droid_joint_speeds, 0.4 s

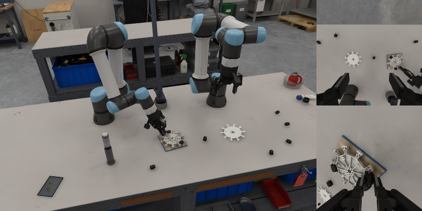R joints 28 8 145 174 77 78, 337 -62 50, 20 36 -91, -71 -59 -39, 20. L joints 7 -3 88 86 90 7, 511 231 378, 0 0 -100, 0 -100 0, 85. Camera 1388 -263 958, -82 14 -56, 20 98 -4

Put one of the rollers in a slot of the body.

[-0.01, 0.05, 0.00, 0.05, 0.00, -0.01, 1.00, 0.00, 0.00, 0.00, 0.00, 0.00, 0.00, 0.00]
